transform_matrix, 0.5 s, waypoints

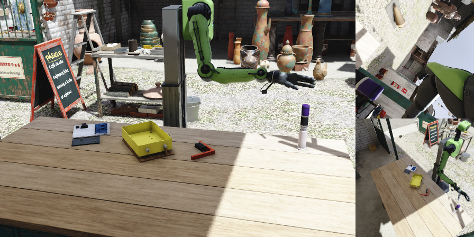R 638 -444 1065, 69 -72 -8, 72 70 -6, 96, tips 15 -12 123, 21 106 124, 4 106 125, -13 107 122. Base. Camera 402 -2247 1590, -20 91 -37, 98 21 -3
matrix: -0.097 0.715 0.692 0.638 0.017 0.696 -0.717 -0.444 -0.995 -0.058 -0.080 1.065; gripper: 0.096; thumb: 0.015 -0.012 0.123; index: 0.021 0.106 0.124; middle: 0.004 0.106 0.125; ring: -0.013 0.107 0.122
base: 0.000 0.000 0.000

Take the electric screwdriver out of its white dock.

matrix: -0.102 0.720 0.686 0.622 0.019 0.691 -0.722 -0.469 -0.995 -0.060 -0.084 1.066; index: 0.021 0.105 0.125; middle: 0.004 0.106 0.126
